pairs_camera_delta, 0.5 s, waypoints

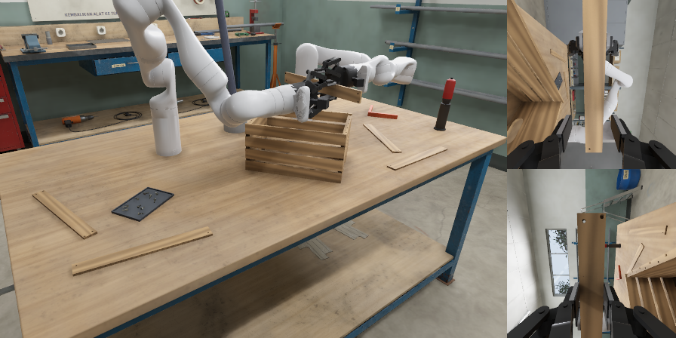R 210 -222 1036, 81 -26 52, 0 90 45, 32. L 206 -278 1160, -82 25 -51, 0 -90 -44, 55. Camera 534, 0 -90 -44

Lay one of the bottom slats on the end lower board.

R: position x=+1 y=+0 z=+1 rotation rx=-0.2 ry=+0.2 rz=+0.0 grip=-32 | L: position x=-20 y=+5 z=-21 rotation rx=-0.5 ry=-0.9 rz=-0.4 grip=-8
